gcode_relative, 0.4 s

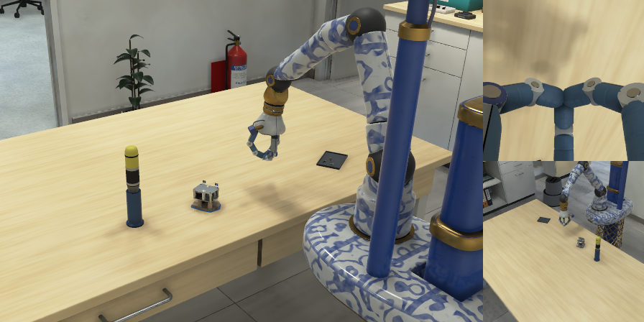R 514 4 96, 8 9 -99, 96 -28 5, 0, tips 0 -8 132, 7 4 133, -6 4 132. Base. Camera -750 1091 884, 71 -56 -43, -61 -79 3

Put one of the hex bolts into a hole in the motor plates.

G91 G1 X-8.3 Y87.6 Z-0.1 A-5.7 B4.1 C-4.7 S0.0
